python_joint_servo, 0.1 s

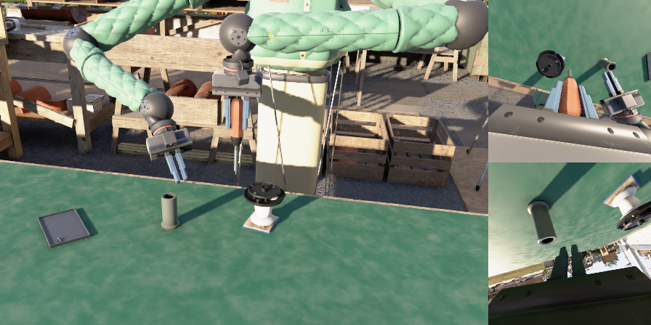R joints 40 57 -66 115 38 -35 -142, 739 -201 128, 60 49 -64, -52 84 16, 9. L joints 84 23 -92 102 82 -87 84, 723 -63 280, 1 0 -100, 8 -100 0, 29. Torso joints 795. Base. Camera 1753 145 668, -89 -16 -42, -19 98 3
right.servo_j([0.702, 1.000, -1.156, 2.002, 0.672, -0.604, -2.483])
right.gripper.move(0.009)
left.servo_j([1.459, 0.407, -1.602, 1.783, 1.437, -1.512, 1.464])
left.gripper.move(0.029)
torso.move(0.795)
base.move(0.000, 0.000, 0.000)

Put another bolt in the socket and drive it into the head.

right.servo_j([0.791, 1.012, -1.196, 1.954, 0.884, -0.678, -2.526])
left.servo_j([1.474, 0.436, -1.616, 1.797, 1.450, -1.500, 1.312])
left.gripper.move(0.000)
torso.move(0.791)
